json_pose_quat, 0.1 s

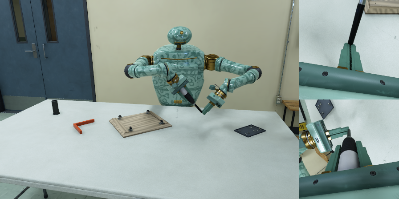R 580 41 197, -17 63 -76, 20 -73 -65, 31. L 555 137 96, 18 -66 -72, -97 -26 0, 2. Base. Camera 1825 -62 578, -95 -9 -30, -9 100 -2
{"right": {"position": [0.580, 0.041, 0.197], "rotation": [0.342, -0.930, -0.124, 0.044], "gripper": 0.031}, "left": {"position": [0.555, 0.137, 0.096], "rotation": [0.225, 0.736, -0.566, 0.295], "gripper": 0.002}, "base": [0.000, 0.000, 0.000]}

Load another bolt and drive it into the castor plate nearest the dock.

{"right": {"position": [0.579, 0.043, 0.195], "gripper": 0.000}, "left": {"position": [0.555, 0.135, 0.098], "rotation": [0.226, 0.734, -0.565, 0.300], "gripper": 0.000}}
